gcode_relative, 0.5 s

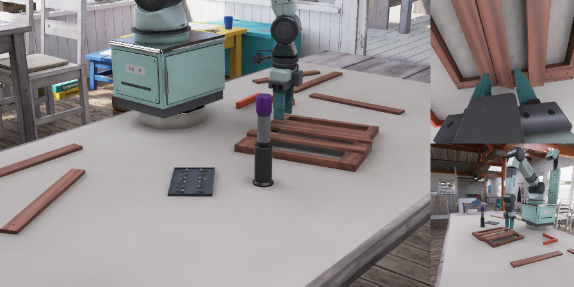R 331 86 67, -2 0 -100, 24 -97 -1, 46. Camera 1287 -1265 583, -62 70 -34, 75 66 -1

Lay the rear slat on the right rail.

G91 G1 X-10.3 Y29.1 Z9.2 A0.0 B-0.1 C-1.6 S46.3
